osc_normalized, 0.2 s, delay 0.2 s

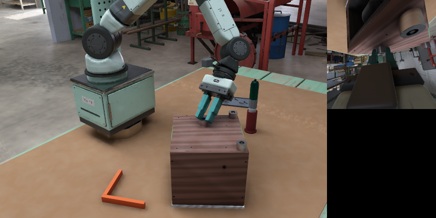R 448 -34 211, 1 -71 -71, 100 0 1, 25. Camera 890 -694 634, -61 66 -45, 75 66 -4

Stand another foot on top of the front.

[-0.006, 0.003, -0.002, -0.012, 0.007, 0.000, 0.14]
